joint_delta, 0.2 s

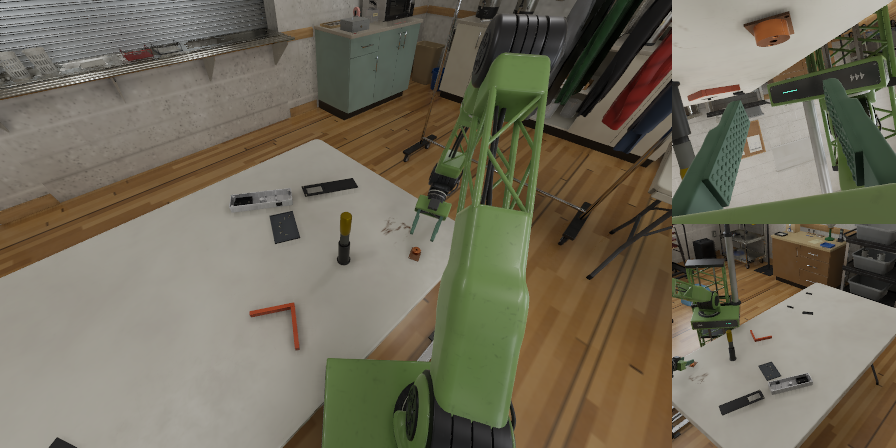R joints 13 51 112 10 81 3, 585 -81 67, -82 38 -43, -42 -91 -1, 60. Torso joints 587. Base. Head 2 48. Camera 19 197 747, 67 2 -74, 3 -100 0

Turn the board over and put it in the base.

R500502502501496499494 B500500500
